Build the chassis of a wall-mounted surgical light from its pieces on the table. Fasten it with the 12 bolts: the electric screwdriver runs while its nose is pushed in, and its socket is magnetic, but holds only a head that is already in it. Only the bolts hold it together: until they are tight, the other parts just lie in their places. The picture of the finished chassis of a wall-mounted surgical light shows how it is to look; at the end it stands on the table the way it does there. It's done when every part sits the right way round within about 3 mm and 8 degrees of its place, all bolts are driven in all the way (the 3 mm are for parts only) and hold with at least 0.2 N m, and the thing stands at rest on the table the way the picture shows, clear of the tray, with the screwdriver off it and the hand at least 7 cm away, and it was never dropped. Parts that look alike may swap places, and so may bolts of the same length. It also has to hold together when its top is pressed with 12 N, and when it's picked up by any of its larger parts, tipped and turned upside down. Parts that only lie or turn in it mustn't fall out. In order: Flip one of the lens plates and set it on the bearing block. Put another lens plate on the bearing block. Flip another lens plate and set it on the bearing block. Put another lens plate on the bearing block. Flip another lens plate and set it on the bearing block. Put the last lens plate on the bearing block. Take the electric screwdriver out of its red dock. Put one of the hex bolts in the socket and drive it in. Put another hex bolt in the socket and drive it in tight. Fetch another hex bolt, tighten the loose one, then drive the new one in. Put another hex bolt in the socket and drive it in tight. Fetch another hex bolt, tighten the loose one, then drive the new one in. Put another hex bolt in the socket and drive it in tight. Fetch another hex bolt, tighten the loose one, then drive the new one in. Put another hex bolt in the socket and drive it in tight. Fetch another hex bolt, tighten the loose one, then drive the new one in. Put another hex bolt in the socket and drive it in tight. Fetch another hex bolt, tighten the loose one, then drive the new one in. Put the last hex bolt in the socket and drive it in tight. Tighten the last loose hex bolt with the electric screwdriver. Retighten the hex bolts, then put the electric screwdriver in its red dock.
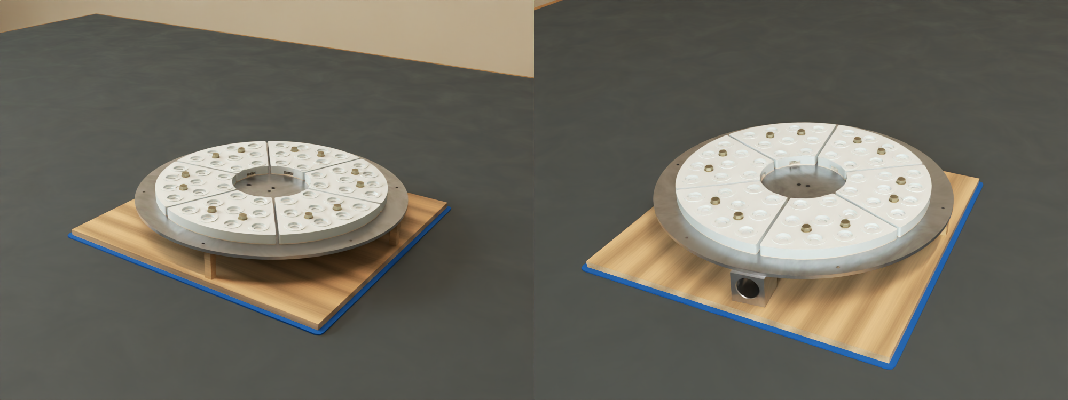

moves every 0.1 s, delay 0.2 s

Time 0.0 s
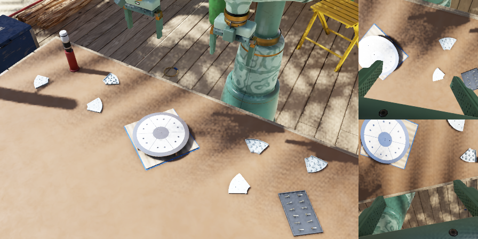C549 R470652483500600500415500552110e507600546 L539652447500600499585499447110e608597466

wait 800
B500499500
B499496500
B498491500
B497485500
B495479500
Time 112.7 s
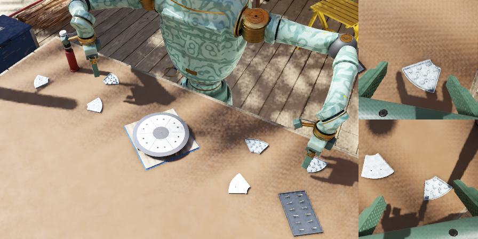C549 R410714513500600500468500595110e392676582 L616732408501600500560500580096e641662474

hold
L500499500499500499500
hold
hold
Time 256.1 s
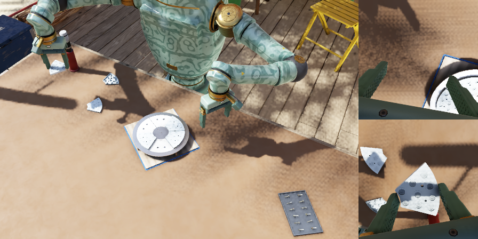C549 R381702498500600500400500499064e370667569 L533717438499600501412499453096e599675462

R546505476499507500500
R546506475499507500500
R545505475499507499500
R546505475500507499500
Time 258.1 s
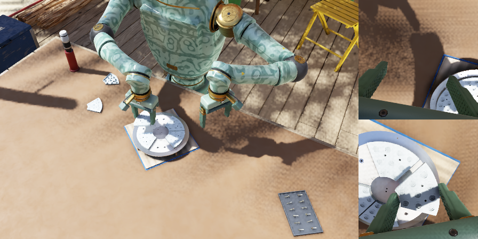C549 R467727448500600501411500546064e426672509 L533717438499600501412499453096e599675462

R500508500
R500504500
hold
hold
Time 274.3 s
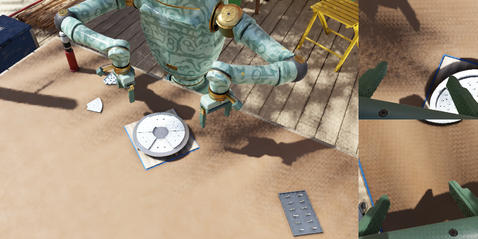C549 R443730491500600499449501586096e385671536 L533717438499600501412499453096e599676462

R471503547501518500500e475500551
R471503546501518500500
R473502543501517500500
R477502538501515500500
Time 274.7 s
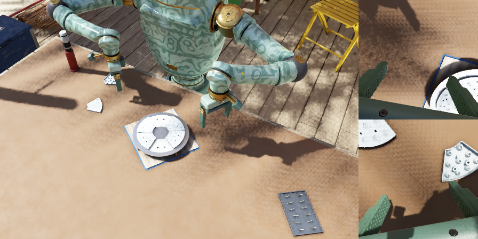C549 R431731510500600499474501597096e374669556 L533717438499600501412499453096e599675462

R483502528501510500500
R489501518501507500500
R495500509
hold
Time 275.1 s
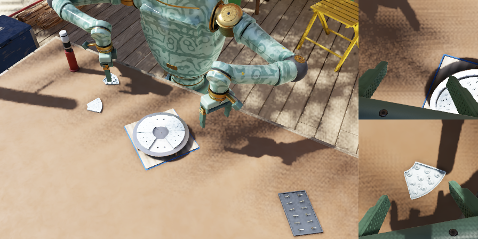C549 R421732526501600499494501600096e369669576 L533717439499600501412499453096e599675462

hold
R500500500
hold
hold
hold
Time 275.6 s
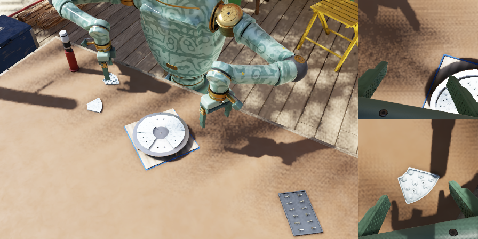C549 R420732528501600500497500600096e369669579 L533717439499600501412499453096e599675462

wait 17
R500500501
R499504501
R499509502500499500500
R498516503
R498520503500499500500
R498519502
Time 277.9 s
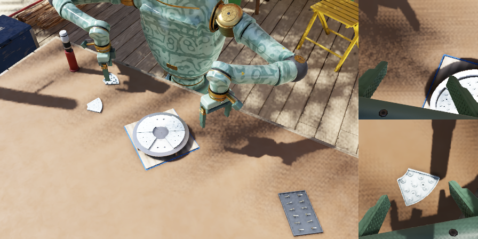C549 R420734528501600500497500600096e369670579 L533717438499600501412499453096e599675462

R499514501
R499509501
R500505501
R500502500
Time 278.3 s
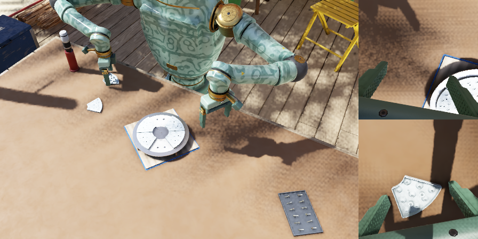C549 R419742529501600500496500600096e369674580 L533717438499600501412499453096e599675462

hold
hold
R500500500500499500476
hold
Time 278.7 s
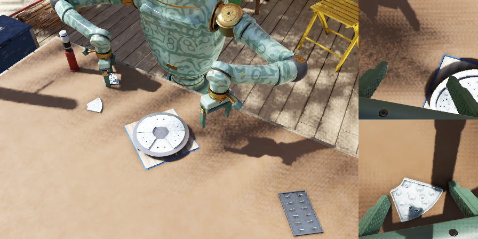C549 R419743529501600500496500600096e369675580 L533717438499600501412499453096e599675462

hold
R501499501
hold
hold
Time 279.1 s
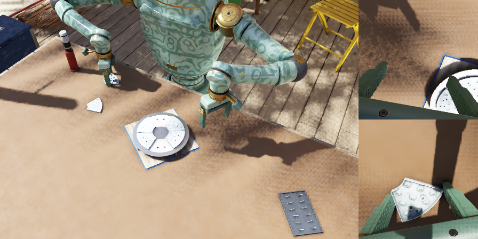C549 R418743529501600500495500600078e369675580 L533717438499600501412499453096e599675462

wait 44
R500498500
R500494500
R500487500
R499479500
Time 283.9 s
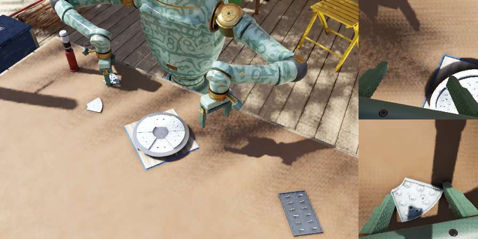C549 R419743529501600500495500600078e369675580 L533717438499600501412499453096e599675462

R500473500499501499500
R503469498499503498500
R507470494499505496500
R510474490499507493500
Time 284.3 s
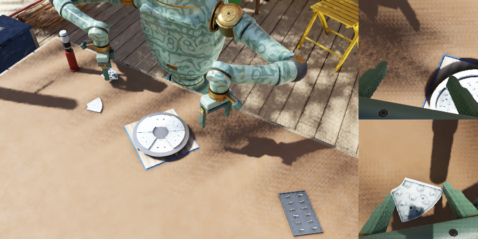C549 R419733529502600499496501600078e369671581 L533717438499600501412499453096e599675462

R513479488498510490500
R516483486497512487500
R517484484497513487500e500494501
R517485483497514486500e500486500
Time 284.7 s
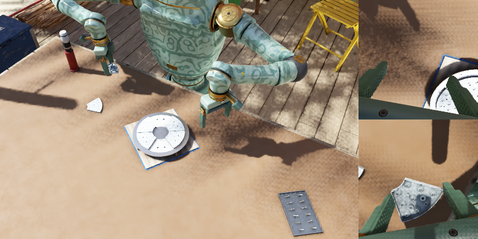C549 R423723524512599496509503600078e368665581 L533717438499600501412499453096e599675462

R517484483496514487500e500479500 L499499501500500501486
R517485483496513487500e501478501 L497498502501501502500
R517483483496513486500e502476500 L493494504502502505500
R517483484497513486500e503475500 L488491507503503509500
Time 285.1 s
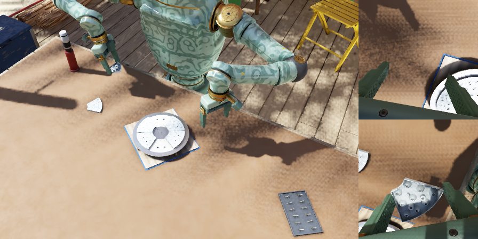C549 R430717517529595486529505596078e368660580 L532717439498600501412499453082e599676462

R517485484498513486500e503480499 L483489508505504512500
R517483483498512486500e504482497 L480484509506505515500
R517485484500512485500 L478486512507506516500e502504501
R515483483501511484500e501496496 L477483511507505517500
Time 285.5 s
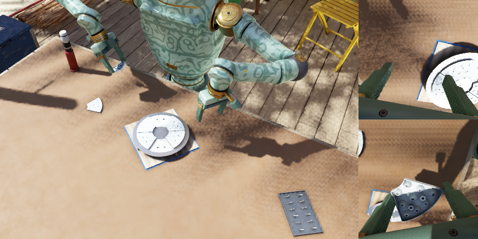C549 R437710510544587476547501588078e370650580 L527713441485599507410489457082e600675463

R516484484502510483500 L476483511507505517500
R517481485501510484500 L477481511507506518500
R517482485502510484500e501500494 L478482512507506517500
R516483484502510483500 L478483511507505517500e499505500
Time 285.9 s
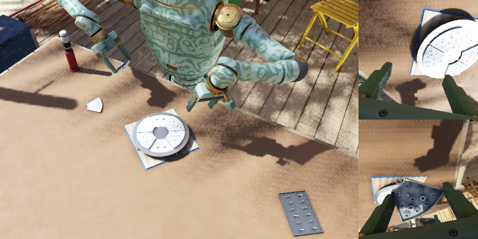C549 R443703503558575469559487580078e370648578 L517706446463591519412472462082e601676463

R516483484502510483500e501501493 L478483511506505517500
R515484484502510483500 L478484511507505517500e497512498
R516480483501509484500e502498492 L478479510506505518500
R516483485503508483500 L479483512506504518500e497513499
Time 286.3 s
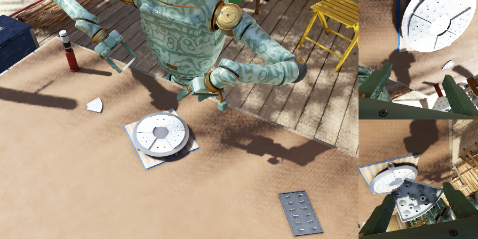C549 R450696496569561462565470570078e370649575 L507699451445577531418455465082e600678463

R516482484503507483500e501503488 L479481511504503518500
R515484485505506482500 L478484511505503518500
R515480484504505482500 L478479510504503519500
R515481487505504482500 L479480511504502519500
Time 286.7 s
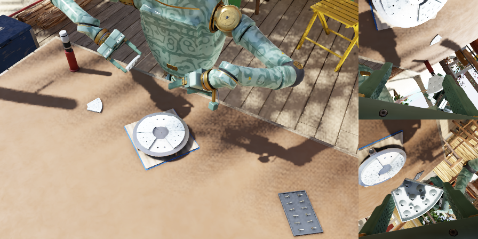C549 R456689489577545455563452561078e371650570 L498692455429558540429438465082e599683463

R515482486505504482500 L479481511504502518500
R515482484505504482500 L479481510504502518500
R515482484505504481500 L480481510504502519500
R515482485505504481500 L481480510504502519500
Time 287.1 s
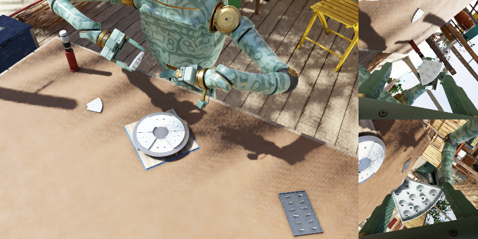C549 R462681482584527453551433553078e371656564 L489684460419535546446424463082e595690463

R514483486504504482500 L482481510504502518500
R512484487504503484500 L484483509504502516500
R510487489503503487500 L487486507503502513500
R507491493502502491500 L491491505502501509500
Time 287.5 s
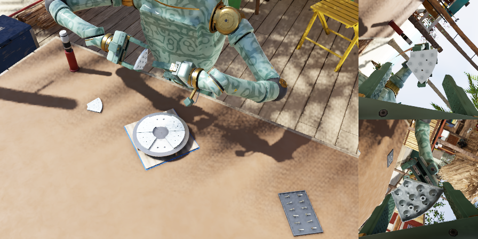C549 R468674476586508450534418546078e373666557 L481676464414510550466415460082e588701463

R504494496501501495500 L495495503501500505500
L498497502
hold
R500500501
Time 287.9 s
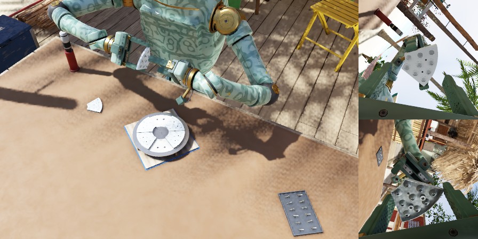C549 R471671472585500448526413543078e375672554 L477673466414499551476413457082e583707464

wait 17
L499500501
L497500502
L492499504
L487499507500501500500
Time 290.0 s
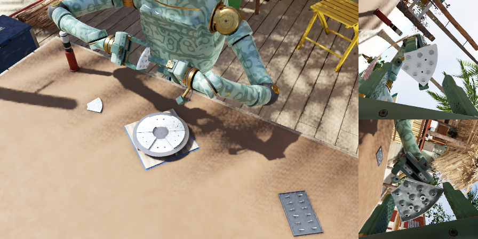C549 R471671473585500448526413543078e375673554 L477673466414499551476413458082e582707464

L485499508
L486499508e490499496
L489499507
L493499505
